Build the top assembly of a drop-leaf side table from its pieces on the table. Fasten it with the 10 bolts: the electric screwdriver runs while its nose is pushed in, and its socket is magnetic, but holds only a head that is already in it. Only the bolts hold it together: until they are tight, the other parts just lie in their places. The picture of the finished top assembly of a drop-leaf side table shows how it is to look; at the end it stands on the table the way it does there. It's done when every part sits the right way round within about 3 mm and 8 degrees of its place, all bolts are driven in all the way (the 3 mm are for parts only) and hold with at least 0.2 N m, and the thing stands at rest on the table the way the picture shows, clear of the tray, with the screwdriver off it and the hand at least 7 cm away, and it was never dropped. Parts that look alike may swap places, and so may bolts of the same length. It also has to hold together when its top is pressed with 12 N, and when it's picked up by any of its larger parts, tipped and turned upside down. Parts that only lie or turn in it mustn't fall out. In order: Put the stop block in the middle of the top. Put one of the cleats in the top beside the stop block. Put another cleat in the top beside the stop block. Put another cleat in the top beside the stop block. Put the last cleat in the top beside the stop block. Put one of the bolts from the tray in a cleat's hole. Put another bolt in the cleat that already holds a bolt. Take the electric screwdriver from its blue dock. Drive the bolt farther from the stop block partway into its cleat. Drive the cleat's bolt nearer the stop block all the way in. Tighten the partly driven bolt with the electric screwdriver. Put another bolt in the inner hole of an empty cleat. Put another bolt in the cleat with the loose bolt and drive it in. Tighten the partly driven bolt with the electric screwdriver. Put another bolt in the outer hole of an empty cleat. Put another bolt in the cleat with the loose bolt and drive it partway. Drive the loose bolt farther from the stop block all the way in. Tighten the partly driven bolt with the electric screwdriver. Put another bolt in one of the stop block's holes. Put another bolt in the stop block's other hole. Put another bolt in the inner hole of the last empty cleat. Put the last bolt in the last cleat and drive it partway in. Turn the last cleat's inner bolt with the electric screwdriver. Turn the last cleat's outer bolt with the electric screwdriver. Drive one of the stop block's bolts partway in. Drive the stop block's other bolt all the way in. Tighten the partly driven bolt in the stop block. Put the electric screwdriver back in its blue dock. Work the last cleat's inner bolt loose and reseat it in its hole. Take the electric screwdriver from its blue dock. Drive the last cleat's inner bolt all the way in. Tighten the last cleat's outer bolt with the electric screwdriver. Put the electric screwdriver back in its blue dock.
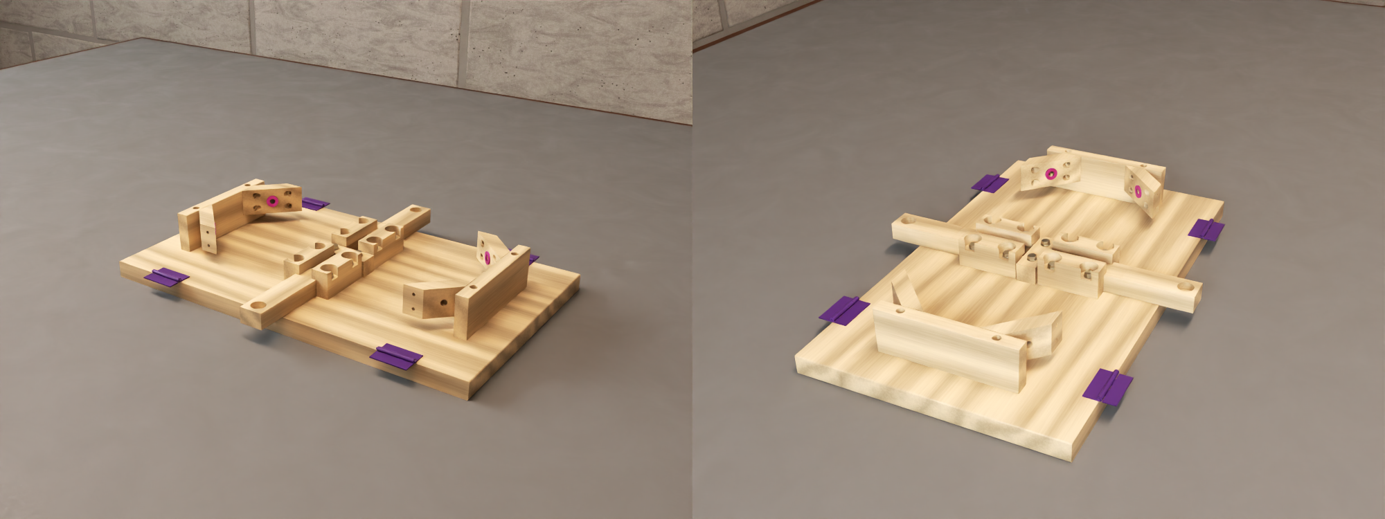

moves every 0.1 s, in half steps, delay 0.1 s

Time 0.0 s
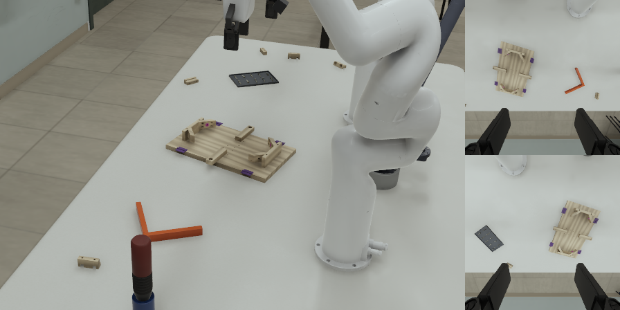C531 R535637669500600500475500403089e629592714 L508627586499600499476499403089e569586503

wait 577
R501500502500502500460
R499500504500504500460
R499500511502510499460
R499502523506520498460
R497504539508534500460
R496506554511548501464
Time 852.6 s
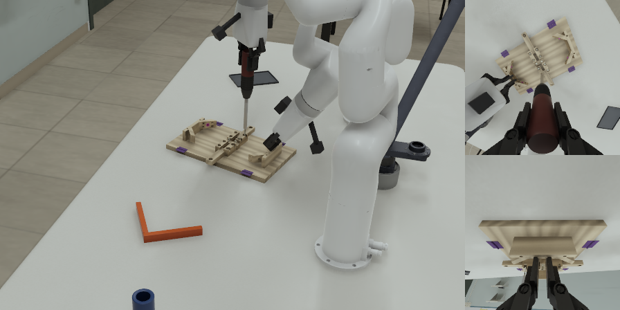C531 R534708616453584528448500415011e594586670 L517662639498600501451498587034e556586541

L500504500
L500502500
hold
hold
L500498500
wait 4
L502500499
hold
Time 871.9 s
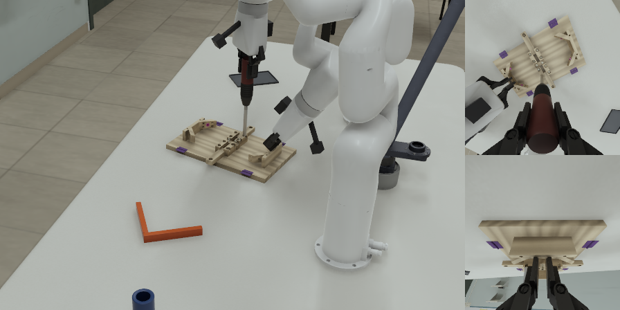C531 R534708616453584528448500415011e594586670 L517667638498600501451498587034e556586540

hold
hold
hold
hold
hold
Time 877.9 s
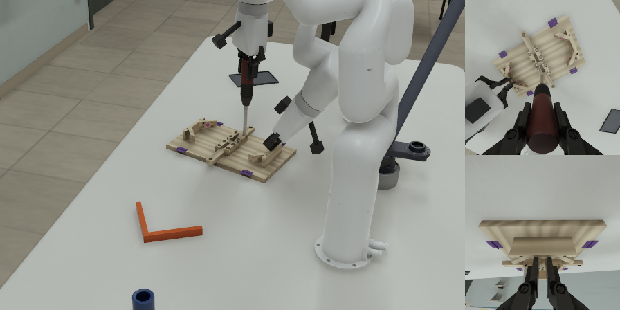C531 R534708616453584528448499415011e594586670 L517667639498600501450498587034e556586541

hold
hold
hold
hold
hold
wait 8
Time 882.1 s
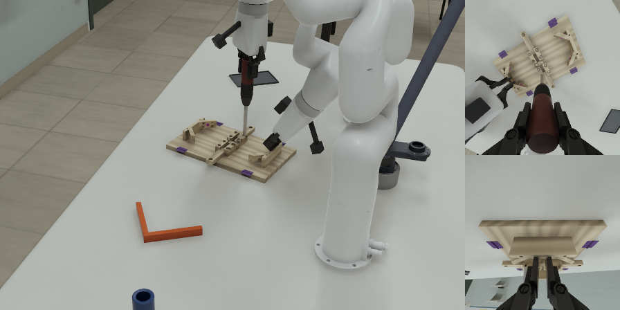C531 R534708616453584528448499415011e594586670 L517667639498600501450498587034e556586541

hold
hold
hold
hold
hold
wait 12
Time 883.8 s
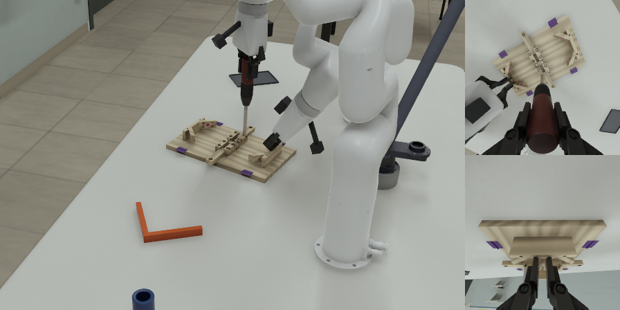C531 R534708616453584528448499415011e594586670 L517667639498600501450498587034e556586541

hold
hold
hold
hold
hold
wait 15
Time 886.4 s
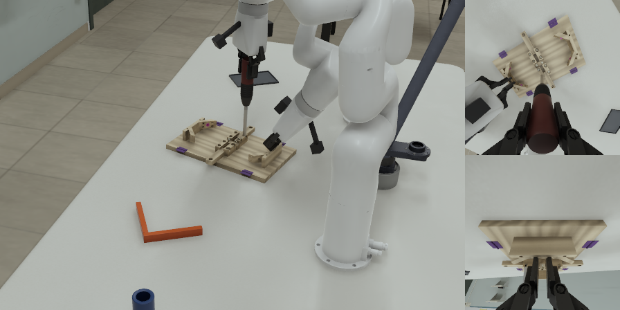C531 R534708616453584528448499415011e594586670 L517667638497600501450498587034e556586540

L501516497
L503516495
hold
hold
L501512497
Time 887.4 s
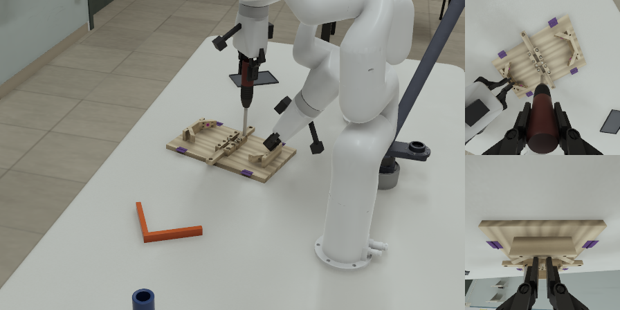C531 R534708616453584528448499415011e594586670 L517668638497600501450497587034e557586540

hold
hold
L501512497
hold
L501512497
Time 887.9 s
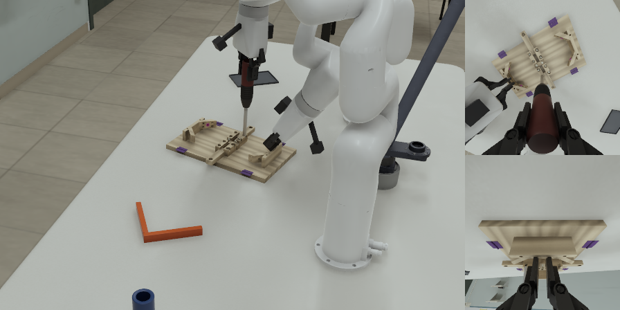C531 R534708616453584528448499415011e594586670 L517668638497600501450497587034e557586540

hold
L503512495
L501512496
hold
L499514498
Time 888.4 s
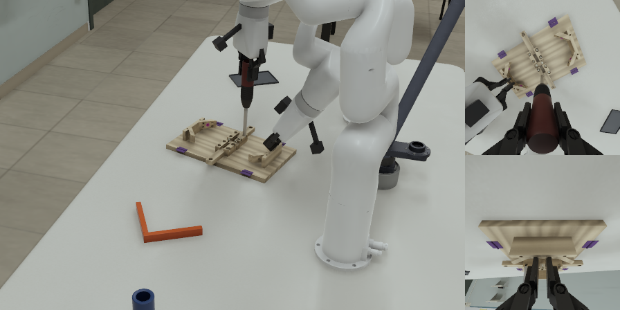C531 R534708616453584528448499415011e594586670 L517669638497600502450497587034e557586540

hold
hold
hold
L501510497
L501504497
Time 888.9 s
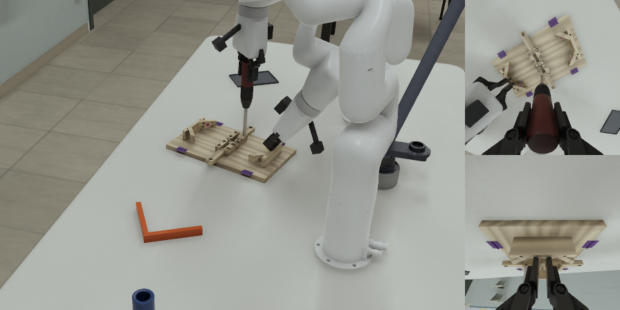C531 R534708616453584528448499415011e594586670 L517669638497600501450497587034e556586540

L501500497
L500498500
L500498500
hold
hold
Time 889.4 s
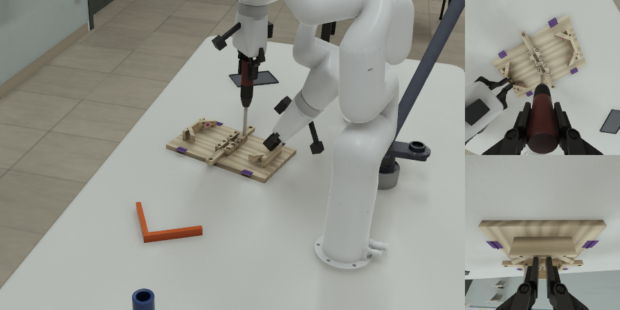C531 R534708616453584528448499415011e594586670 L517668638497600501450497587034e557586540

hold
hold
hold
hold
hold
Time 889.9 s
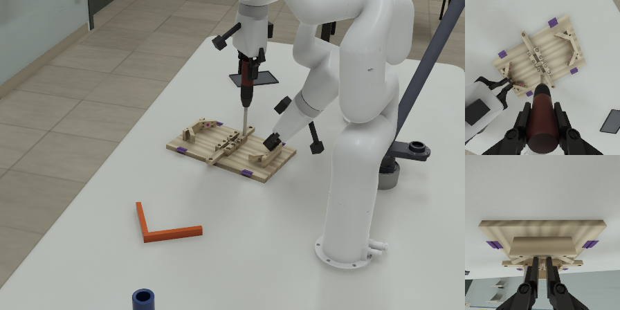C531 R534708616453584528448499415011e594586670 L517668638497600501450497587034e557586540

hold
L500498500
L501496502
L501492502
L501490502
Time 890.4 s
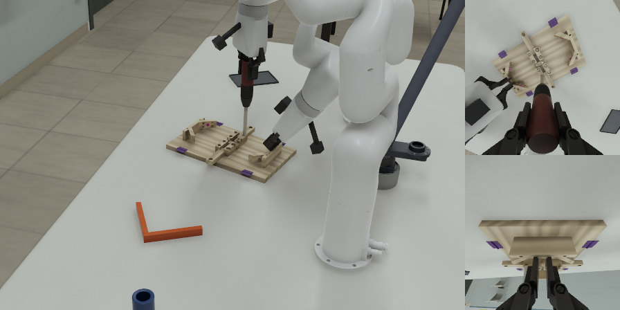C531 R534708616453584528448499415011e594586670 L517668638497600501450498587034e556586540

L501486502
L501484502
L499486498
L496482495
L492476488
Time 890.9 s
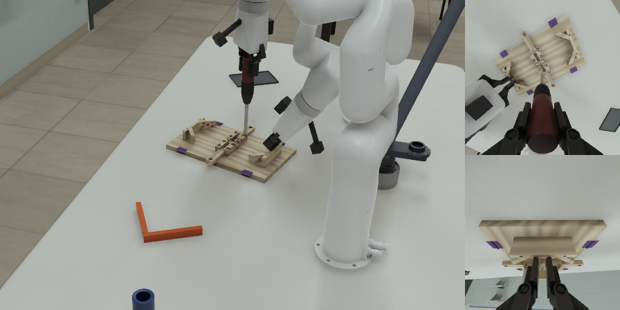C531 R534708616453584528448500415011e594586670 L517664638498600501451498587034e557586540

L487478479
L486484475
L488490481
L494494489
L499496496
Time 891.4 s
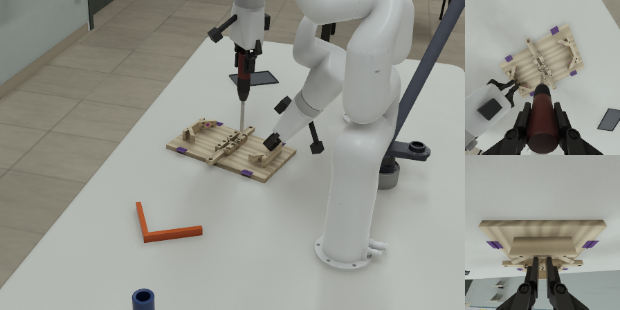C531 R534708616453584528448499415011e594586670 L514661634498600501451498587034e560585537

hold
hold
hold
hold
hold
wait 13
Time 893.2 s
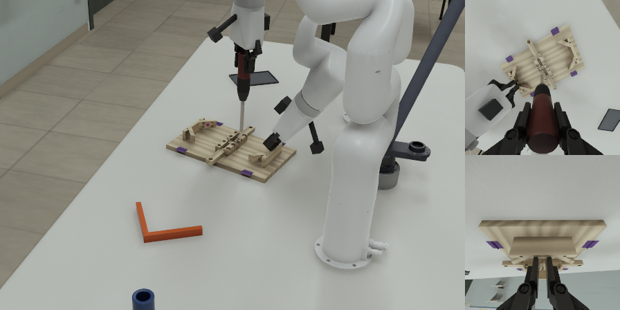C531 R534708616453584528448500415011e594586670 L514661633498600501450498587034e561585537

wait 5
L498502501
L497506499
L497510499
L497508499
L497508499
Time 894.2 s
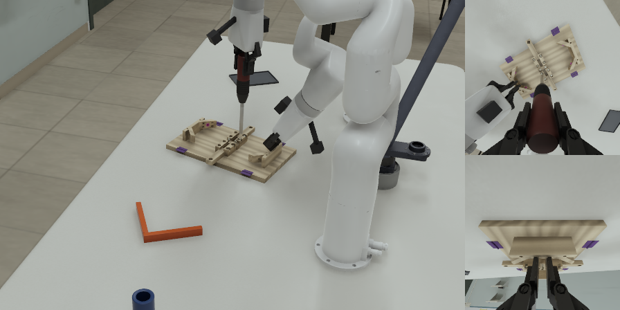C531 R534708616453584528448500415011e594586670 L514663633498600501450498587034e560585538

L499508498
L499510498
L499510498
L499508498
L498502501
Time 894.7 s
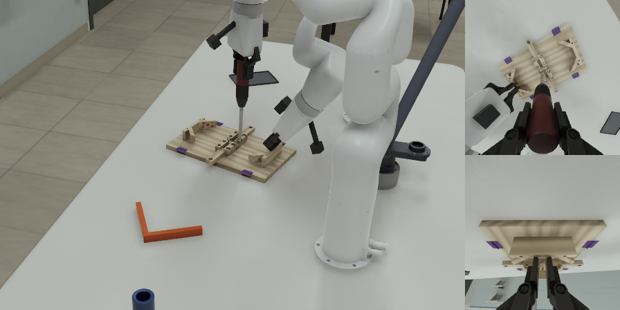C531 R534708616453584528448499415011e594586670 L514666633498600501450498587034e560585538

L498500501
hold
L500500500
L500500500
L502502499
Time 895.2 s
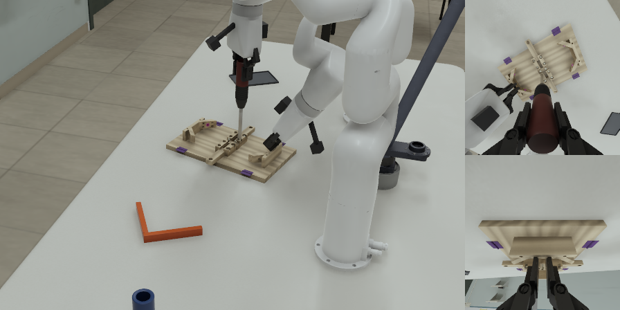C531 R534708616453584528448500415011e594586670 L513666633498600501450498587034e560585538

hold
L501500497
L499500498
hold
hold
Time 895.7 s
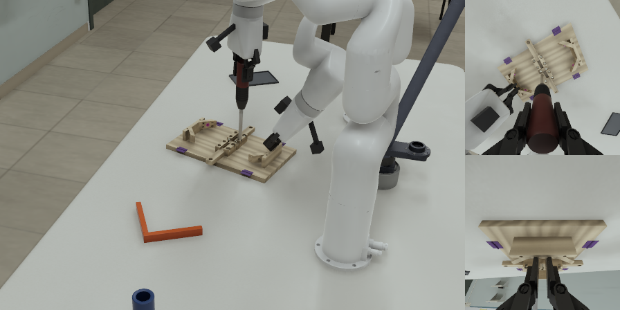C531 R534708616453584528448499415011e594586670 L513667632498600501450498587034e560585538

L500502500
L502506499
L503510497
L501512497
L501510497
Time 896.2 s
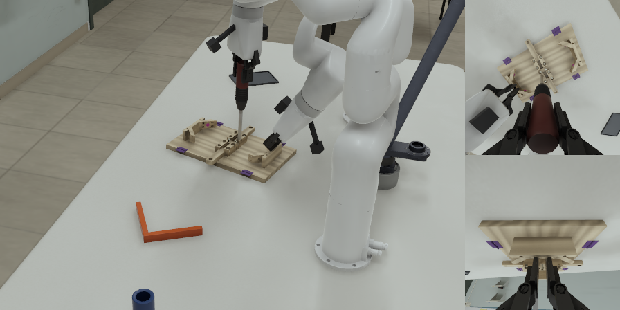C531 R534708616453584528448499415011e594586670 L514668633497600502451497587034e560585537

L501510497
L503514497
hold
hold
L501512497
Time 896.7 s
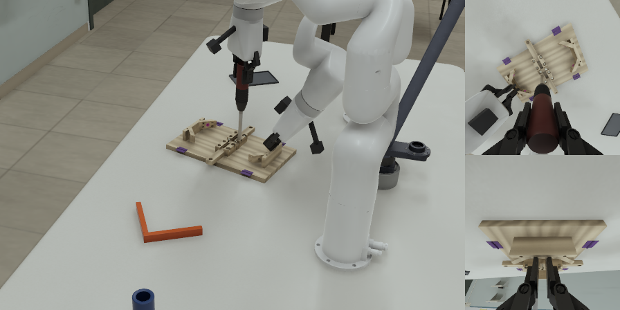C531 R534708616453584528448499415011e594586670 L514668632497600502450497587034e560585537

hold
hold
hold
hold
L501512497
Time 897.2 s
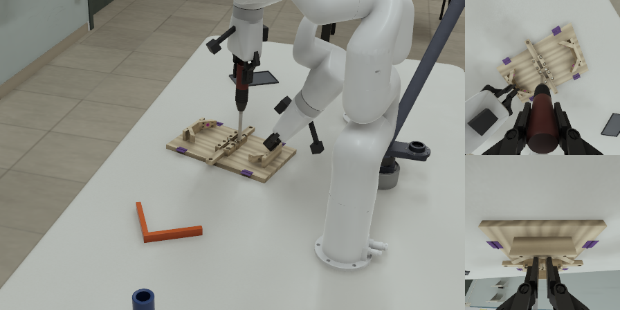C531 R534708616453584528448499415011e594586670 L514668632497600502450497587034e560585537

hold
hold
hold
L501512497
hold
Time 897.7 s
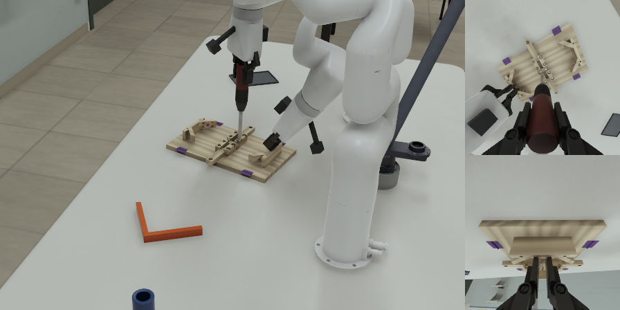C531 R534708616453584528448499415011e594586670 L514668633497600502450497587034e560585538

L503512497
L503512497
hold
hold
L501512497
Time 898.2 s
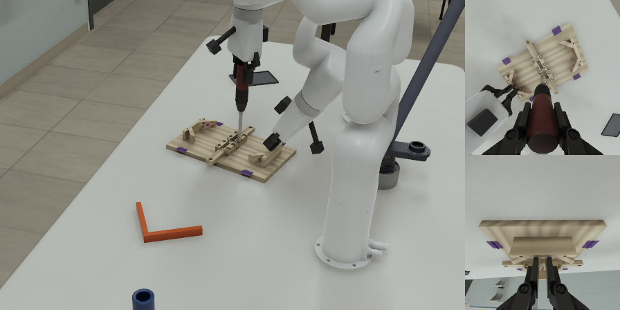C531 R534708616453584528448499415011e594586670 L514669633497600502450497587034e560585538

hold
hold
L501512497
hold
hold
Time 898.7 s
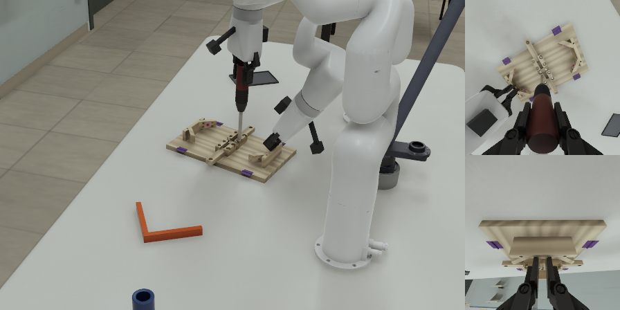C531 R534708616453584528448499415011e594586670 L514669633497600501450497587034e560585538

hold
hold
hold
L499512496
R500500500500500500500 L500502500500500500500
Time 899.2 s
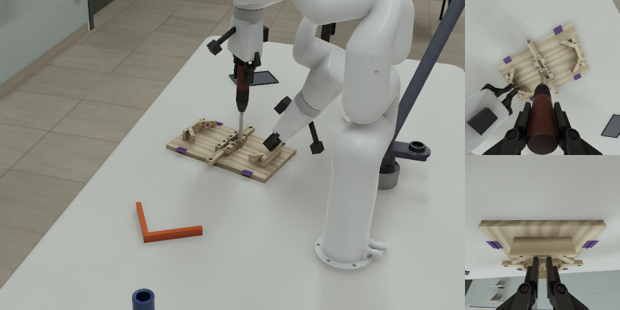C531 R534708616453584528448500415011e594586670 L514669632498600501450498586034e560585538

L499500503
hold
hold
hold
hold
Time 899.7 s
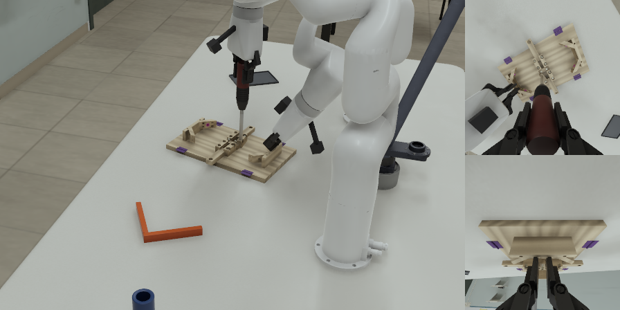C531 R534708616453584528448500415011e594586670 L514668633498600500449499586034e559585538

L502504499
L500506500
R500502500 L500512500
R501502502 L500516500
R501504502 L502516499
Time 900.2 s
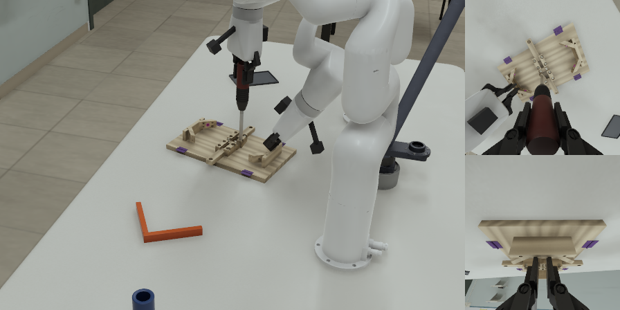C531 R534708616453584528448499415011e594586670 L514669633498600500449499586034e559585538

R501506502 L502516499
R501508504
L502516499
L502516499
hold
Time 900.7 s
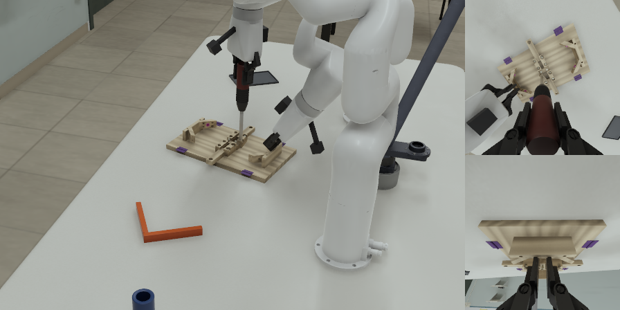C531 R534708616453583528448499415011e595586670 L514669633498600500449499586034e559585538

R500500500 L500500500500500500500
L502500499500500500500
hold
hold
hold
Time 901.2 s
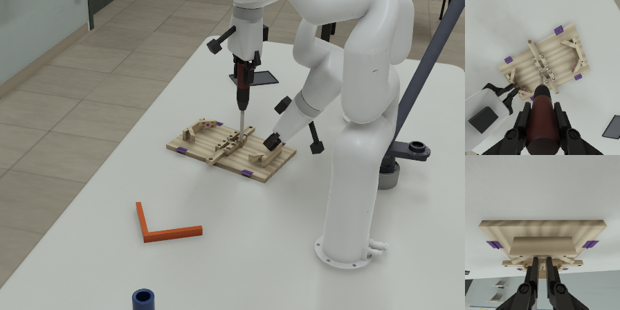C531 R534708616453584528448500415011e594586670 L514668633498600501449498586034e559585538

L499506498
L499504498
L501506496500500500500
R500502500 L501510496
R501502502 L501514496
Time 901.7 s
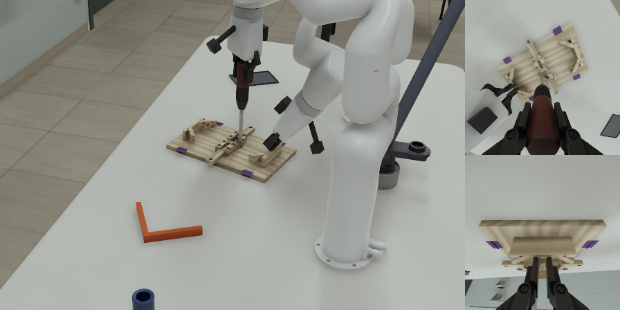C531 R534708616453584528448499415011e594586670 L514668633497600501449498586034e560585538

R501504502 L501516497500500500500
R503506501 L501516497
R503508503
L499514496
hold
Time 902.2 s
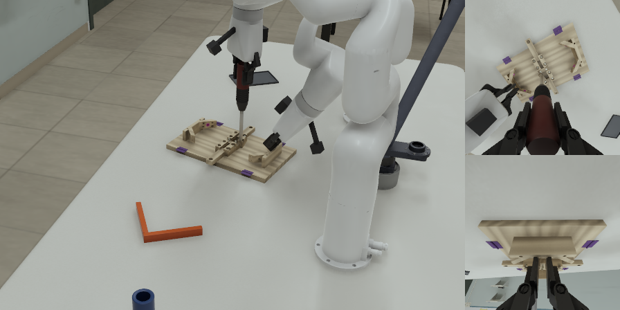C531 R534708616452583528448499415011e595586670 L514669633497600501449498586034e560585538

L501514497
hold
hold
L501516497
hold
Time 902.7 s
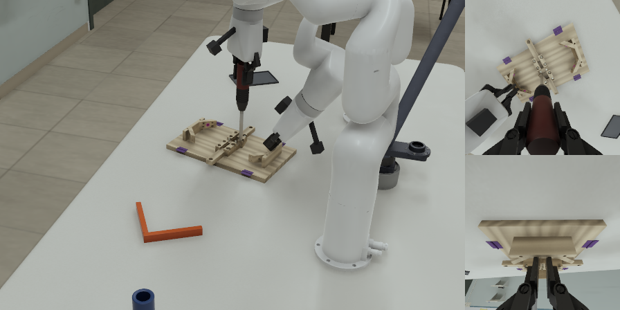C531 R534708616452583528448499415011e595586670 L513669633497600501449498586034e559585538

hold
hold
hold
hold
hold
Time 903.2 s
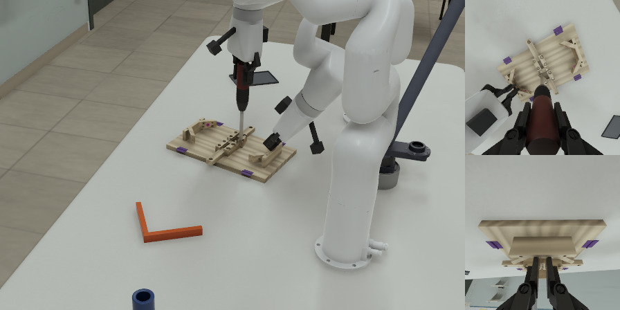C531 R534708616452583528448499415011e595586670 L514669633498600500449499586034e559585538

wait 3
L501516497
hold
hold
L499516498
hold
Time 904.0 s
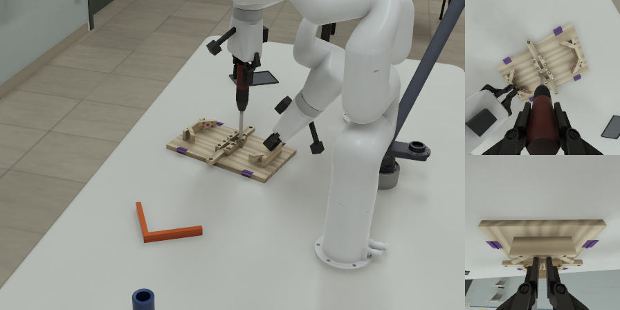C531 R534708616452583528448499415011e595586670 L514669633497600501449498586034e559585538

hold
hold
hold
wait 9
L501518497
R501510504
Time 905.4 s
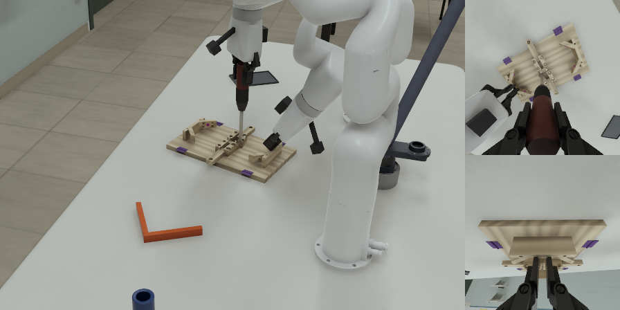C531 R534708616452583528448499415011e595586670 L514669633498600501449498586034e559585538

R503512503
R504512505
R504514505
R504516507
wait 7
L503518495
hold
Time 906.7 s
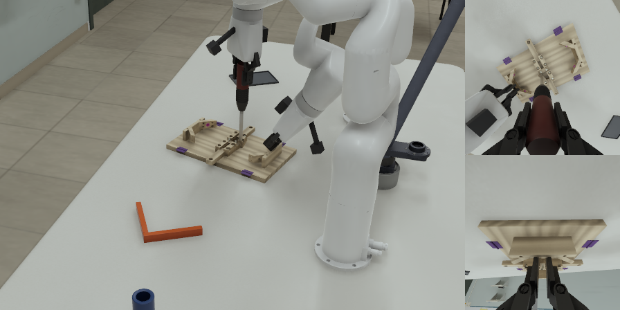C531 R534708616452583528448499415011e595586670 L514669632497600501449498586034e559585538

hold
hold
L501518497
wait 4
L501514497
L501510497
L499504498
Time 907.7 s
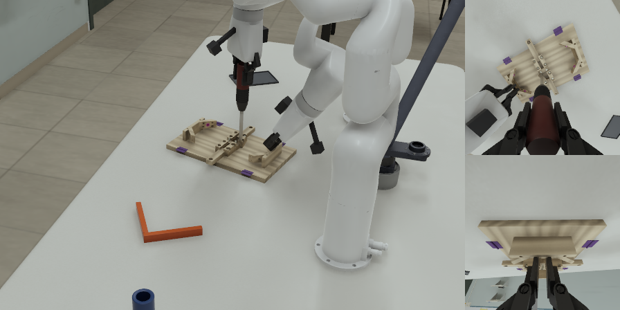C531 R534708616452583528448499415011e595586670 L514669632497600501449498586034e560585538

L498496501
L499494503
L497498503
L497496503
L499494503
